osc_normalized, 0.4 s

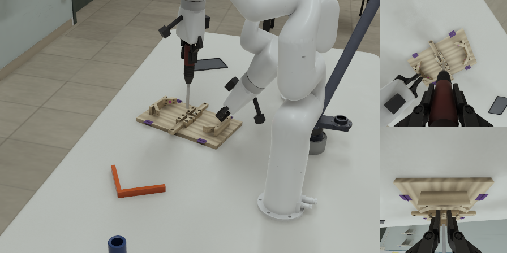R 279 10 81, 53 -15 -84, 29 96 1, 11. L 411 -28 252, 2 3 -100, 70 -71 0, 34. Camera 65 1464 896, 19 -84 -51, -97 -24 4

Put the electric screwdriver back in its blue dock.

[0.000, 0.000, 0.000, 0.000, 0.000, 0.000, 0.75, -0.002, 0.002, 0.152, 0.000, 0.000, 0.000, 1.00]
